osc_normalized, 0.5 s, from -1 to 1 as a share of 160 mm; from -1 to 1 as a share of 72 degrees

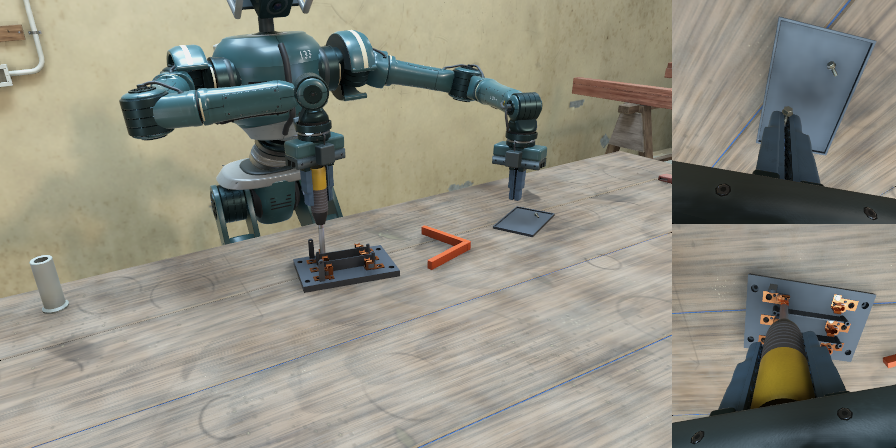R 442 -63 162, 0 0 -100, -18 98 0, 35. L 464 435 68, 2 -4 -100, 90 43 0, 3. Base. Camera 1364 -434 529, -84 37 -40, 43 90 -6

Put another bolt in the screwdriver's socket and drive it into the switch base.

[0.000, 0.000, 0.000, 0.000, 0.000, 0.000, 0.63, -0.035, -0.456, 0.074, -0.110, -0.117, -0.461, 1.00, 0.000, 0.000, 0.000]
